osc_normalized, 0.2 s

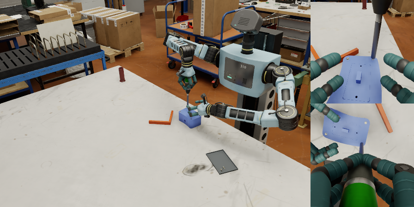R 364 -164 203, -2 1 -100, 17 -98 -1, 0, tips 20 -5 125, 19 6 126, -19 10 128, -19 -15 130. L 389 -102 106, 0 -96 -29, -100 0 0, 54, tips 19 35 118, 19 -35 118, -19 -35 118, -19 35 118. Base. Camera 1352 833 929, -52 -69 -51, -78 63 -6

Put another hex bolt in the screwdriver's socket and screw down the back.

[-0.004, -0.006, -0.003, 0.000, 0.000, 0.000, 1.00, 0.000, 0.000, 0.000, 0.000, 0.000, 0.000, 0.000, 0.000, 0.000, 0.000, 0.000, 0.000, 0.000, 0.000, 0.000, 0.000, 0.000, 0.000, 0.03, 0.000, 0.000, 0.000, 0.000, 0.000, 0.000, 0.000, 0.000, 0.000, 0.000, 0.000, 0.000, 0.000, 0.000, 0.000]
